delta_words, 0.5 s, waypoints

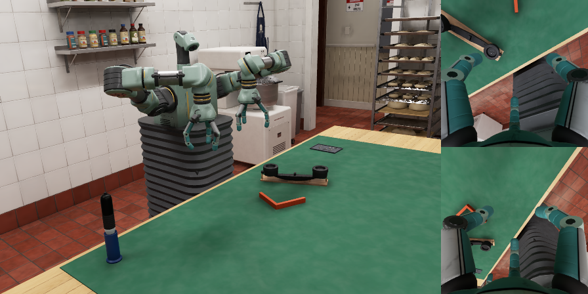R -74 401 1321, 0 100 0, -73 0 69, 80, tips 0 -48 147, 41 24 146, -42 24 146. L 103 396 1563, 0 100 0, -69 0 -73, 118, tips 0 67 147, 58 -34 147, -58 -33 147. Base. Camera 671, -1 30 95, 100 5 0

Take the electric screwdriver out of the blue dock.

R left 1 near 1 open 1t500500500i500500500m500500500 L left 1 near 1 tipaway 0t500500500i500500500m500500500 B500400499
